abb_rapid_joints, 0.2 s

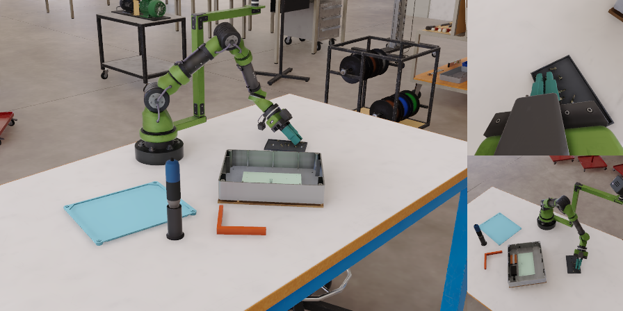R joints -52 46 26 110 -122 66 122, 273 424 21, 74 20 -65, 26 -96 0, 8. Camera 1523 -1155 803, -65 65 -39, 71 71 0
MoveAbsJ [-52.1,46.0,26.1,110.5,-121.7,65.5,122.3], vmax, fine, tool0;
g_MoveTo 8.0;

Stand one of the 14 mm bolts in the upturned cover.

g_MoveTo 5.0;
